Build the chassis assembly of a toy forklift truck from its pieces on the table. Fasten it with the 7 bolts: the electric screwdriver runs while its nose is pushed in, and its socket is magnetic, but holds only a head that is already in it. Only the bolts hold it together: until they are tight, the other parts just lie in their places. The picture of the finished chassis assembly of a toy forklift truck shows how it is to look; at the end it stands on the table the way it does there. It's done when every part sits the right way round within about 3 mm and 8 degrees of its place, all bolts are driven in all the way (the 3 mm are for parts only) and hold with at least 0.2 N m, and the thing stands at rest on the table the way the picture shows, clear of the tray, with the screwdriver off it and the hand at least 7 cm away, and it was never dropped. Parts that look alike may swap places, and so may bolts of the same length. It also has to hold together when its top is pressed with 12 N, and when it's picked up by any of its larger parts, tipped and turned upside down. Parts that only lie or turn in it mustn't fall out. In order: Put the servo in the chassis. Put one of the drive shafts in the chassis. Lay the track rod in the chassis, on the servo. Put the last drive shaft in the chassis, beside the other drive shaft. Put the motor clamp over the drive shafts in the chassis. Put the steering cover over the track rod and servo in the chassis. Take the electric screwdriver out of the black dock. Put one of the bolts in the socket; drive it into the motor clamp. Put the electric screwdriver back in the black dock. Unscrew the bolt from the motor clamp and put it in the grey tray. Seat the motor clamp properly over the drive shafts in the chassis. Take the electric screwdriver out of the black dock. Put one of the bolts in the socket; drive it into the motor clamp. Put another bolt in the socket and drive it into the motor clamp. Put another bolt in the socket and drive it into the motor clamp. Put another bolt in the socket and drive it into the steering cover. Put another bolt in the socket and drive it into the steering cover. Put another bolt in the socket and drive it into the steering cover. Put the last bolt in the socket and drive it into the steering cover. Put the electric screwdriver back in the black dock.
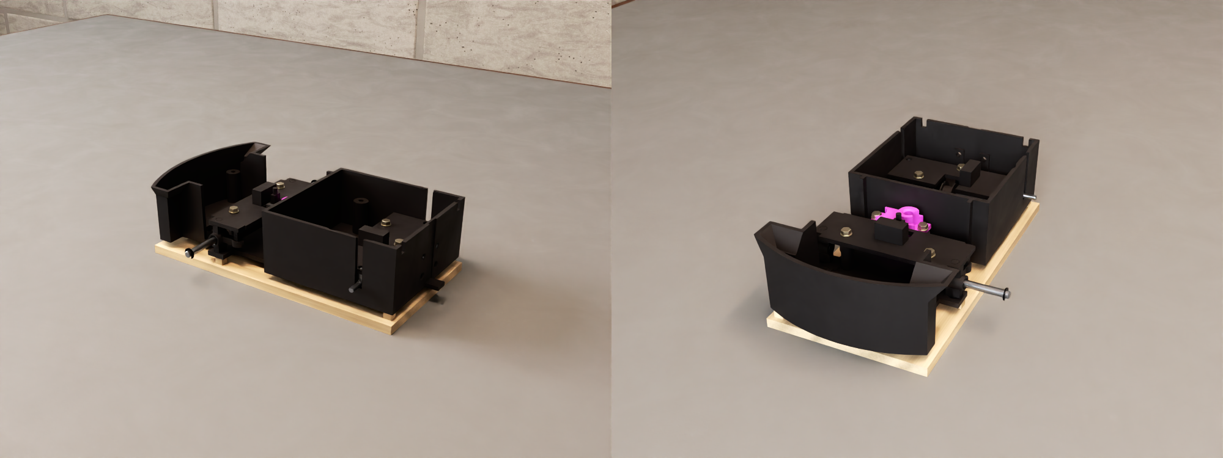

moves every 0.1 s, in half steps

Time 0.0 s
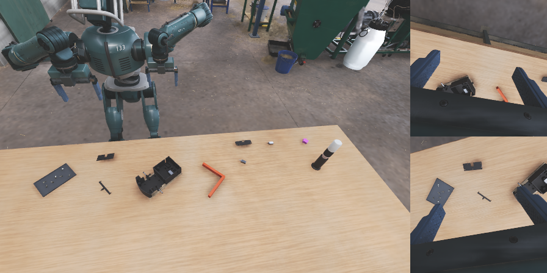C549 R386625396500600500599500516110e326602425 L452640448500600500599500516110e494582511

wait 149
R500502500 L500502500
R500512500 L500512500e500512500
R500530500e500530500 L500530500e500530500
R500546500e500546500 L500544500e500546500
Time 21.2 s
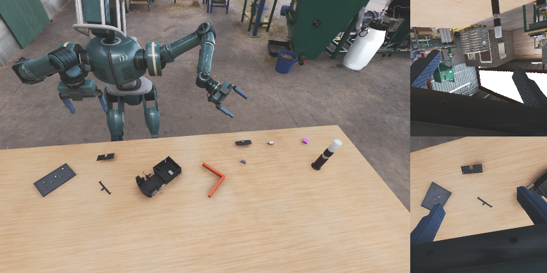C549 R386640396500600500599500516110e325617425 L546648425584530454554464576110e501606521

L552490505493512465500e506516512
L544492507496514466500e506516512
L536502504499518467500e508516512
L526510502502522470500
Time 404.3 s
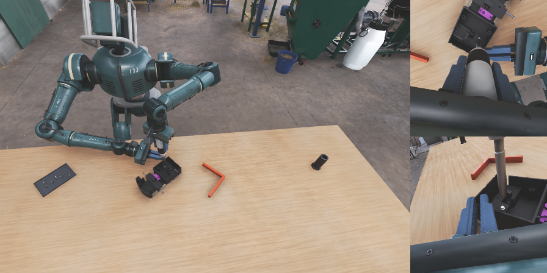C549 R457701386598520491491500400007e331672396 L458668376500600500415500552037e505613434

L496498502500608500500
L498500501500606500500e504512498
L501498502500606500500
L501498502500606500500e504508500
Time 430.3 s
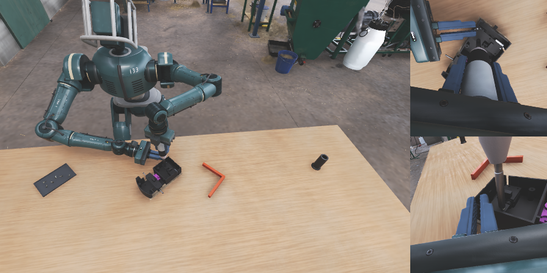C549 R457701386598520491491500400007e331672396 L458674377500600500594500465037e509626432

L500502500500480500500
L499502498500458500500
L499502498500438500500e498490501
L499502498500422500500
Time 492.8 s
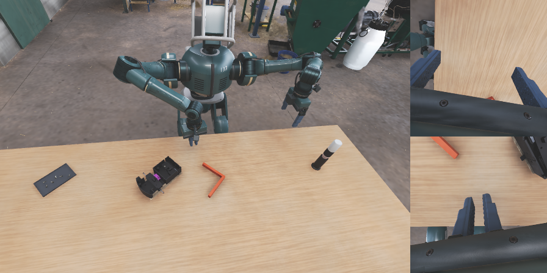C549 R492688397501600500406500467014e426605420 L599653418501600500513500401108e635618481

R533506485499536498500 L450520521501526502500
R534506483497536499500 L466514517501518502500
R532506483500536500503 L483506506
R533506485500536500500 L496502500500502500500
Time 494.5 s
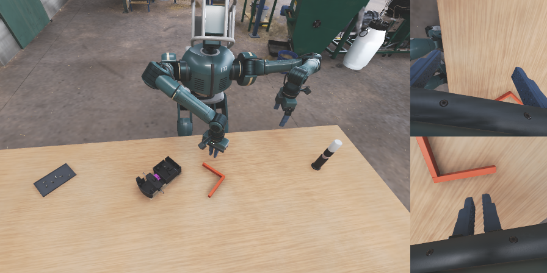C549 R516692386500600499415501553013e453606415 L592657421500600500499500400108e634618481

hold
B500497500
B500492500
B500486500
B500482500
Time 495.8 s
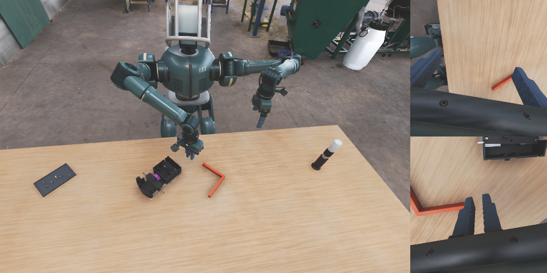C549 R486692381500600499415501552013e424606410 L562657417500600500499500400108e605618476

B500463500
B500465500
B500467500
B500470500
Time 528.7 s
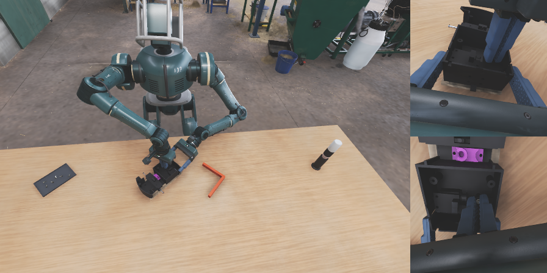C549 R457708377500600500409500542006e395618400 L466706379437531429425499566093e555697468

hold
R500500500500496500500
R500500500500484500500
R500500500500474500500
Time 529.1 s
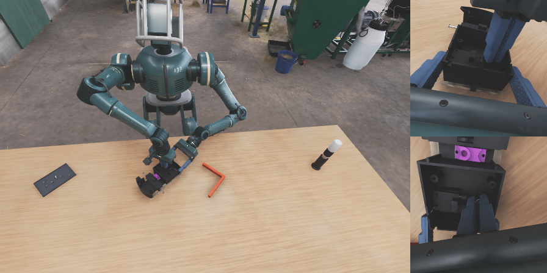C549 R457708377500600500406500535006e395618400 L466706379437531429425499566093e555697468

R500500500500472500500
R500500500500472500500
R501500502500472500500
R501500502500472500500
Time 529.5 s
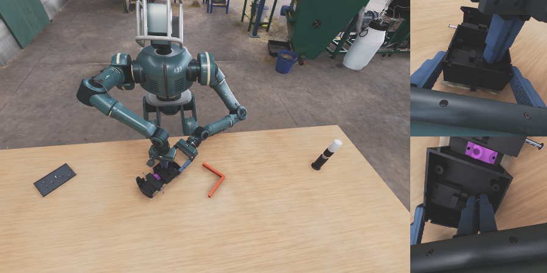C549 R457708377500600500402500518006e394619400 L466706379437531429425499566093e555697468

R501500502500472500500
R501500502502472499500
R501500502502472499500
R500500500500472500500
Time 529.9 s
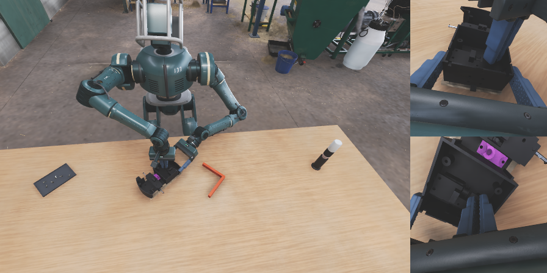C549 R457708377500600500400500494006e393620399 L466706379437531429425499566093e555697468

R500500500500472500500
R500500500500472500500
R500500500500472500500
R500500500500476500500
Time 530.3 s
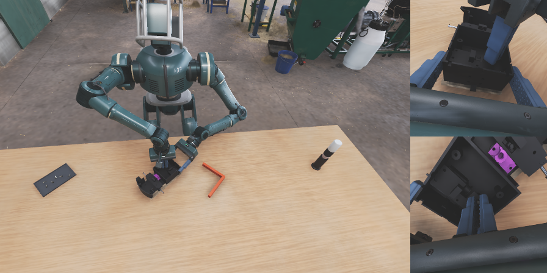C549 R457708377500600500404500474006e393621399 L466706379437531429425499566093e555697468

hold
R500500500500496500500
hold
hold
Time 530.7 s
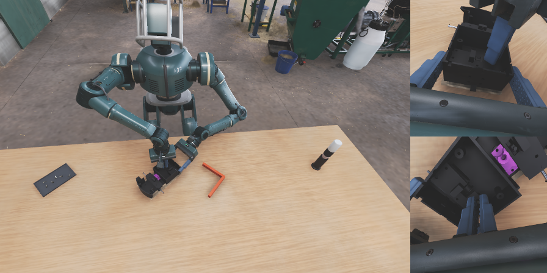C549 R457708377500600500405500470006e393622399 L466706379437531429425499566093e555697468

hold
hold
hold
hold
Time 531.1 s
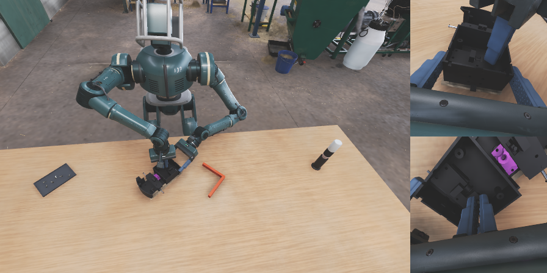C549 R457708377500600500405500470006e393622399 L466706379437531429425499566093e555697468

hold
hold
hold
hold
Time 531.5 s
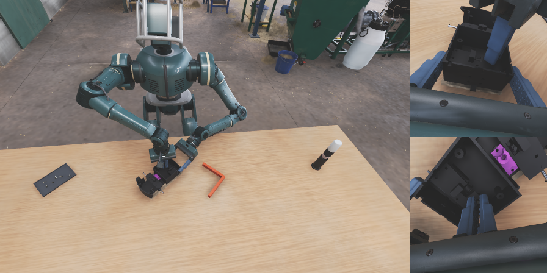C549 R457708377500600500405500470006e393622399 L466706379437531429425499566093e555697468

hold
hold
hold
hold
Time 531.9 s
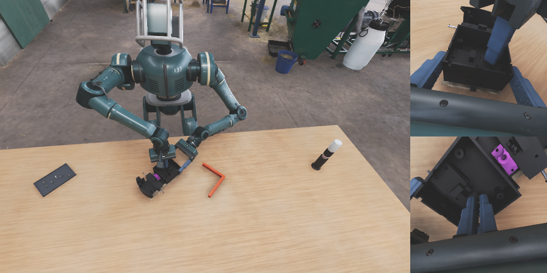C549 R457708377500600500405500470006e393622399 L466706379437531429425499566093e555697468

hold
hold
hold
hold
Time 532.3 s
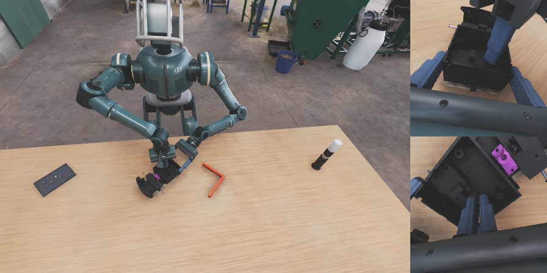C549 R457708377500600500405500470006e393622399 L466706379437531429425499566093e555697468

hold
hold
hold
hold
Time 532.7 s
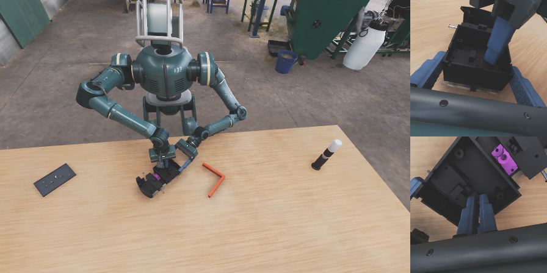C549 R457708377500600500405500470006e393622399 L466706379437531429425499566093e555697468

hold
hold
hold
hold
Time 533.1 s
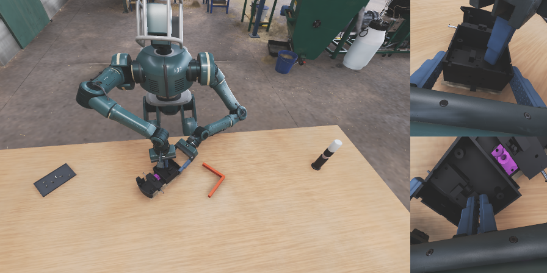C549 R457708377500600500405500470006e393622399 L466706379437531429425499566093e555697468

hold
R500500500500496500500
R500500500500492500500
R500500500500488500500
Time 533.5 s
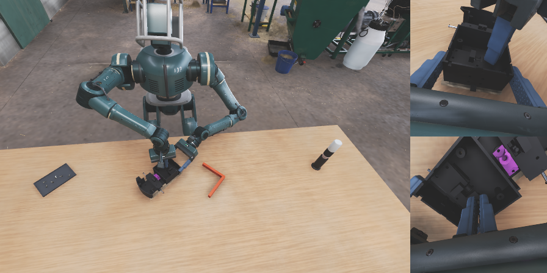C549 R457708377500600500406500467006e393622399 L466706378437531429425499566093e555697468

R500500500500500500500
hold
hold
hold
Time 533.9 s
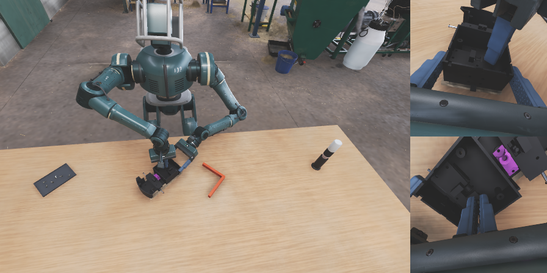C549 R457708377500600500405500467006e392622399 L466706378437531429425499566093e555697468

hold
hold
hold
R500500500500498500500
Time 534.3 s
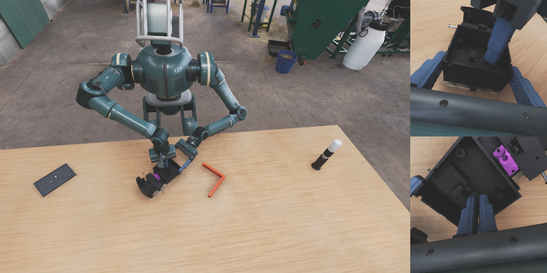C549 R457708377500600500405500467006e392622399 L466706378437531429425499566093e555697468

R500500500500492500500
R500500500500488500500
R500500500500486500500
R500500500500486500500
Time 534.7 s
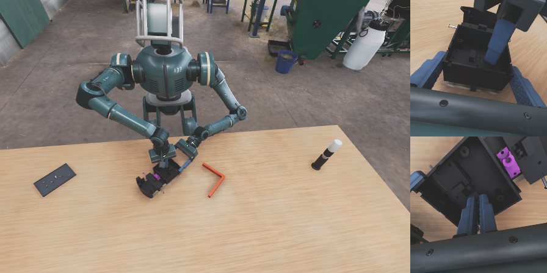C549 R457708377500600500409500460006e392622399 L466706378437531429425499566093e555697468

R500500500500486500500
R501500502500484500500
R501500502500484500500
R501500502500486500500
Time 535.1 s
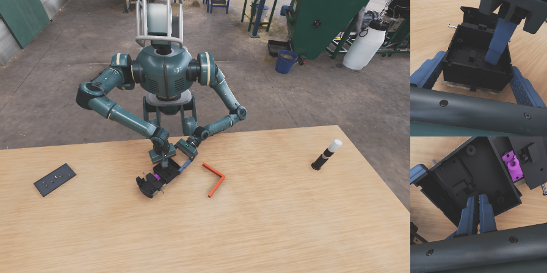C549 R457708377500600499414499450005e392623399 L466706379437531429425499566093e555697468

R500500500500486500500
R500500500502488499500
hold
R500500500500498500500
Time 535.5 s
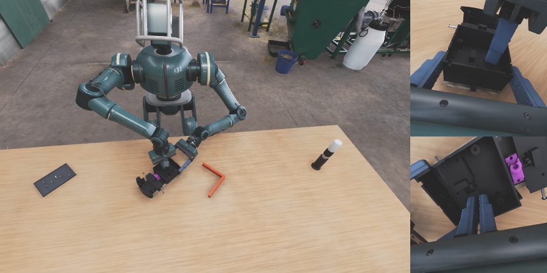C549 R457708377500600500417500445005e392623399 L466706379437531429425499566093e555698468

hold
hold
hold
hold
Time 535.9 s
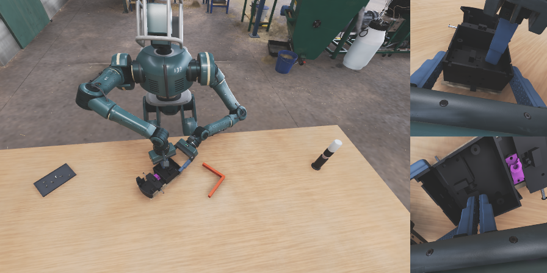C549 R457708377500600500417500444005e392623399 L466706378437531429425499566093e555698468

hold
hold
hold
hold
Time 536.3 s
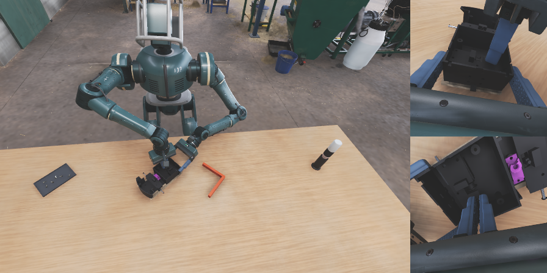C549 R457708377500600500417500444005e392623399 L466706378437531429425499566093e555697468

hold
hold
hold
hold
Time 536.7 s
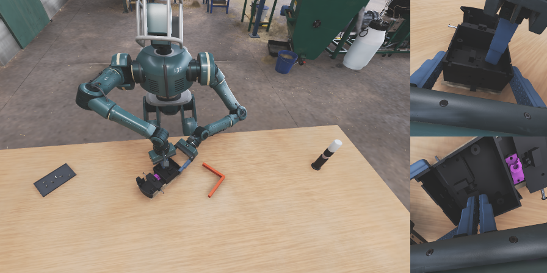C549 R457708377500600500417500444005e392623399 L466706378437531429425499566093e555697468

hold
hold
hold
hold
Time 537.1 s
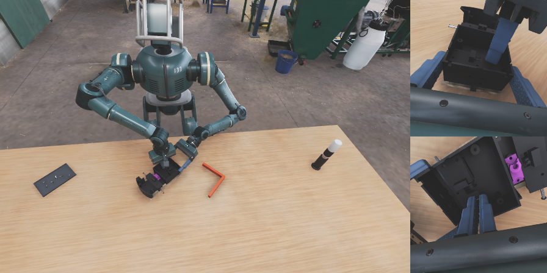C549 R457708377500600500417500445004e392623399 L466706378437531429425499566093e555698468

hold
hold
hold
hold
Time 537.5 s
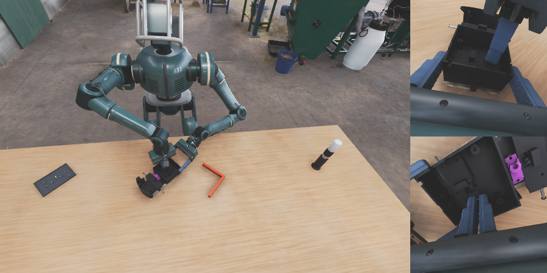C549 R457708377500600500417500445004e392623399 L466706378437531429425499566093e555698468

hold
hold
hold
hold
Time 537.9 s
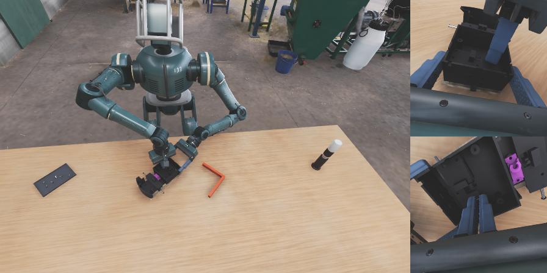C549 R457708377500600500417500445004e392623399 L466706378437531429425499566093e555698468

hold
hold
hold
R500502500500500500514
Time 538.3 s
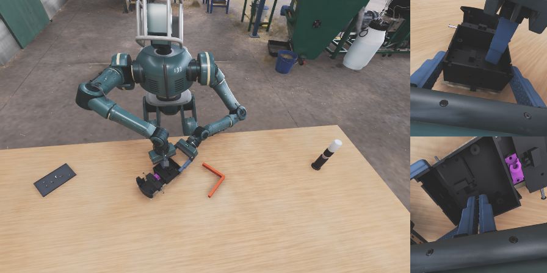C549 R457708377500600499417500445004e392623399 L466706378437531429425499566093e555698468

R500502500500500500505
R501502502
hold
R500498500500504500500
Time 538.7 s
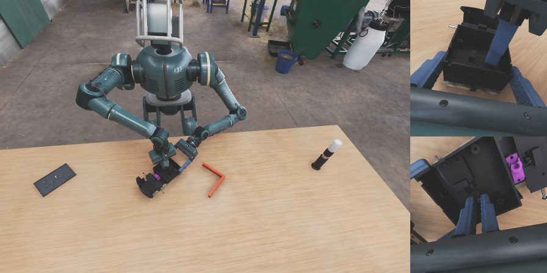C549 R458708378500600500417500445009e392623399 L466706378437531429425499566093e555697468

R499500498500514500500
R499500498500524500500
R502500499500530500500
R502500499500530500500
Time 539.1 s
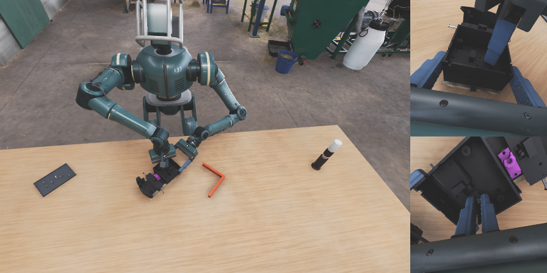C549 R458708377500600500408500461009e392623399 L466706378437531429425499566093e555697468

R500500500500528500500
R500500500500522500500
R500500500
hold
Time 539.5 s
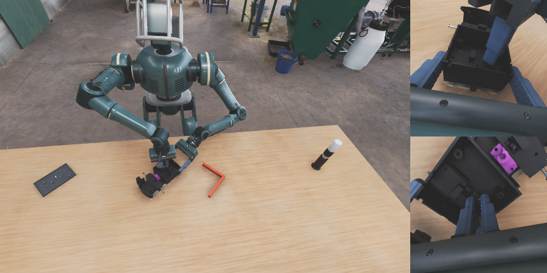C549 R458708377500600500404500473009e392622399 L466706378437531429425499566093e555697468

hold
hold
hold
hold
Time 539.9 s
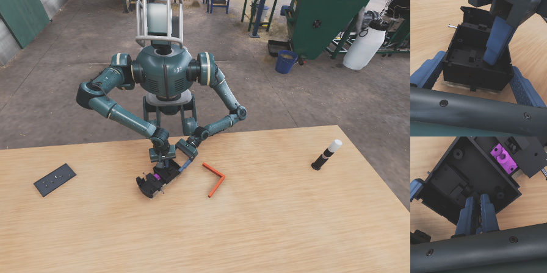C549 R458708377500600500404500473009e392622399 L466706378437531429425499566093e555697468

hold
R500498500
hold
hold
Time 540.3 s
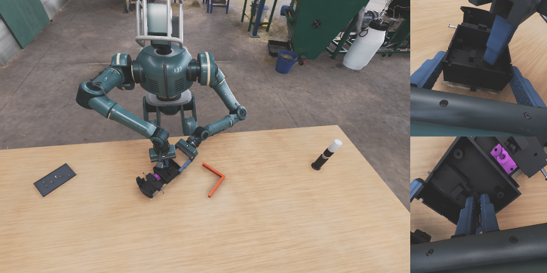C549 R458708377500600500404500472009e392622399 L466706378437531429425499566093e555698468

hold
hold
hold
hold
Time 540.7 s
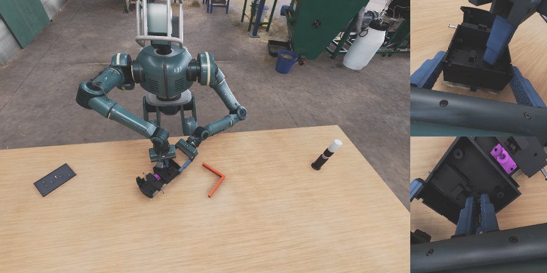C549 R458708377500600500404500472009e392622399 L466706378437531429425499566093e555697468

hold
R498502501
hold
hold
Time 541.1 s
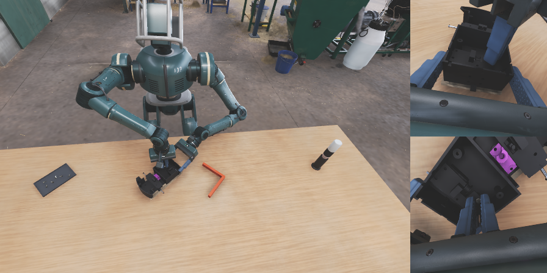C549 R457708377500600500404500472009e392622399 L466706378437531429425499566093e555698468

hold
hold
hold
R500500500500500500491
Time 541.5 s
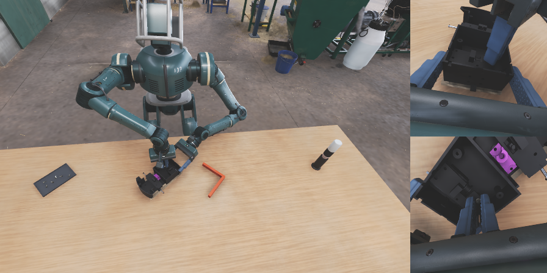C549 R457708377500600500404500472009e392622399 L466706378437531429425499566093e555697468

hold
hold
R500500500
hold
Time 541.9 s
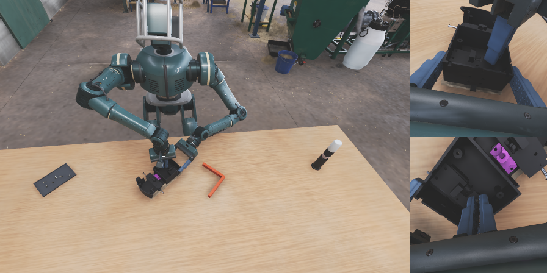C549 R457708377500600500404500472005e392622399 L466706378437531429425499566093e555698468

hold
hold
hold
hold
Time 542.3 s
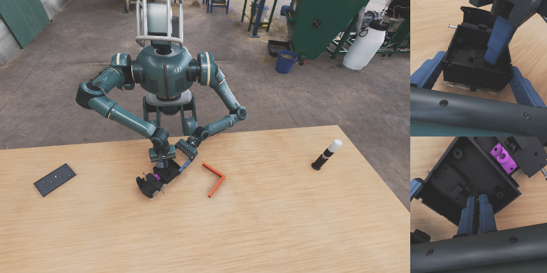C549 R457708377500600500404500472005e392622399 L466706378437531429425499566093e555698468

hold
hold
R500500500500496500500
R500500500500492500500
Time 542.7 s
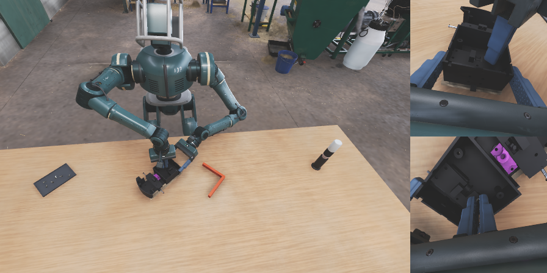C549 R457708377500600500404500471005e392622399 L466706378437531429425499566093e555697468

R500500500500490500500
R500500500500488500500
R500500500500488500500
R500500500500490500500
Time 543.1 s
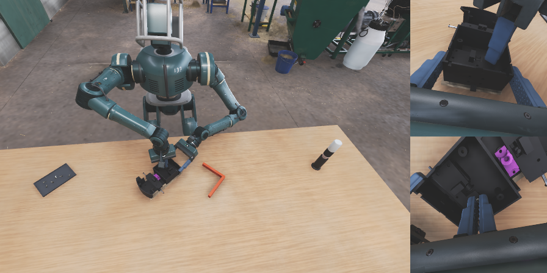C549 R457708377500600500407500463004e392623399 L466706378437531429425499566093e555697468

hold
hold
hold
hold
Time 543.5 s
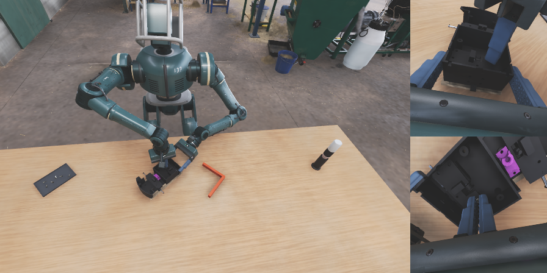C549 R457708377500600500408500461004e392623399 L466706378437531429425499566093e555697468

hold
R500502500500498500500
R500502500498494501500
R500502500498490501500
